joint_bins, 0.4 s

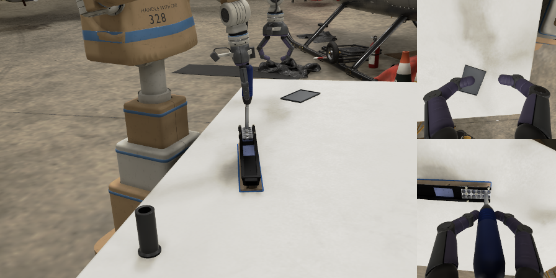R joints 105 13 -111 74 -70 14 34, 484 -159 170, 9 7 -99, -49 87 1, 25, tips 0 -20 145, 0 21 146. L joints 101 36 -99 103 -85 7 168, 390 258 171, 0 -1 -100, -98 -18 0, 40, tips 0 28 130, 0 -28 131. Torso joints 500. Base. Camera 1108 -1338 558, -51 78 -37, 85 53 -6

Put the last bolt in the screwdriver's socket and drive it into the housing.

128 128 128 129 128 127 129 21 128 128 128 128 128 128 128 128 128 128 128 128 128 81 128 128 128 128 128 128 128 128 128 128
